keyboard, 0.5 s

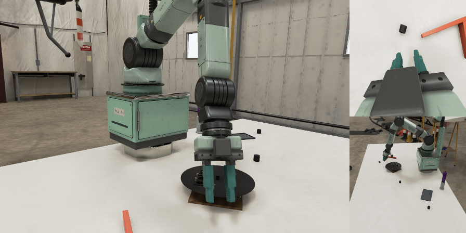R 99 259 485, 4 92 -40, -100 0 -10, 33. Camera 1091, 0 19 98, 100 -2 0

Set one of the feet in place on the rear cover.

> d13 f18 s49 k1 e20
